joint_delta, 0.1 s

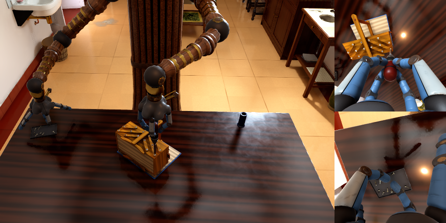R joints 94 49 -94 89 43 -93 -38, 475 -649 812, -13 -9 -99, 80 59 -15, 8, tips 0 -14 163, 145 0 158, -1 14 162, -146 0 158. L joints 12 88 -95 59 92 -84 -52, 838 13 1101, -2 -2 -100, 15 99 -2, 28, tips 0 23 178, 23 0 177, 1 -24 178, -24 0 178. Torso joints 469. Base. Camera 1720 48 1982, -75 2 -66, 1 100 2

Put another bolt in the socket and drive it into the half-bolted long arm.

R500488492490486514505499t500500500i501500499m500500500r500500500 L500501500501500500500485t503473483i462500473m500543468r538499473 B500500500
